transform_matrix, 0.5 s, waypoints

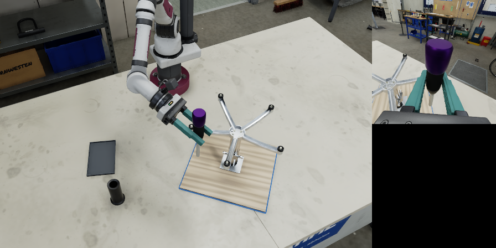R 522 -117 277, 81 46 -37, 50 -87 1, 31. Camera 1041 -421 1014, -59 28 -75, 43 90 0
matrix: 0.314 0.500 0.807 0.522 0.193 -0.866 0.462 -0.117 0.930 0.011 -0.368 0.277; gripper: 0.031

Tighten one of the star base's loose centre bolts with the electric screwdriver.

matrix: 0.265 0.671 0.692 0.509 0.254 -0.741 0.621 -0.006 0.930 0.011 -0.367 0.302; gripper: 0.000
